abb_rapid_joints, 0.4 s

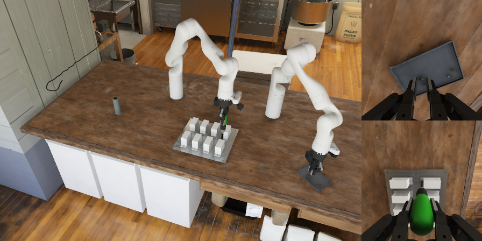R joints 39 44 -18 63 13 75 33, 458 103 202, 0 0 -100, 100 -2 0, 34. L joints -13 47 26 92 -27 47 -65, 512 580 46, 0 0 -100, 90 43 0, 19. Camera 1689 368 1190, -72 -30 -62, -36 93 -3
T_ROB_R: MoveAbsJ [38.9,43.9,-17.8,62.9,12.5,74.6,33.5], vmax, fine, tool0;
T_ROB_R: g_MoveTo 34.3;
T_ROB_L: MoveAbsJ [-13.3,47.3,26.4,91.7,-26.6,47.4,-65.1], vmax, fine, tool0;
T_ROB_L: g_MoveTo 19.0;

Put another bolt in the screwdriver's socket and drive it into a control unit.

T_ROB_R: MoveAbsJ [38.6,44.1,-17.8,62.6,12.4,74.8,33.8], vmax, fine, tool0;
T_ROB_R: g_MoveTo 24.5;
